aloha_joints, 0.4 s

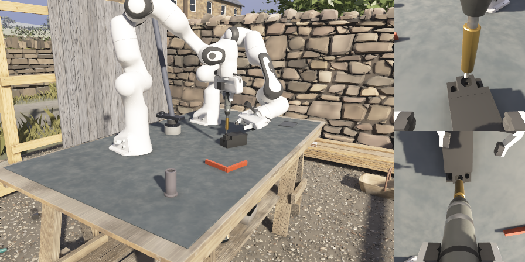R joints 20 -12 24 143 7 47 -23, 385 -46 257, 2 1 -100, 88 -47 1, 31. L joints 14 32 10 121 65 74 30, 442 10 113, -56 -75 -36, -80 60 2, 76. Camera 1057 -1378 490, -52 81 -27, 84 54 2
[0.248, 0.555, 0.167, 2.111, 1.129, 1.290, 0.523, 0.95, 0.350, -0.208, 0.418, 2.499, 0.115, 0.821, -0.402, 0.38]

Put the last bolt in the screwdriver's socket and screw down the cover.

[0.245, 0.503, 0.103, 2.273, 1.273, 1.142, 0.399, 0.95, 0.350, -0.200, 0.420, 2.507, 0.113, 0.803, -0.399, 0.00]
